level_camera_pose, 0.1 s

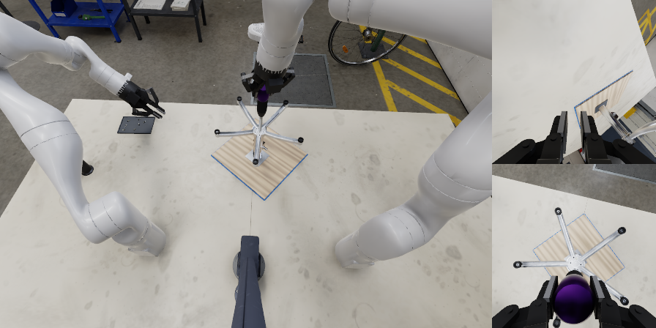R 48 442 496, -8 94 34, 98 1 20, 37. L -351 685 646, 69 71 -15, 66 -52 54, 15. Camera 1570, 0 86 51, 100 0 0
R512610374492594534598501520037 L412671412569571485566448554015

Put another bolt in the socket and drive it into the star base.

R512610374492594534598502520027 L408674414563576486560464571010
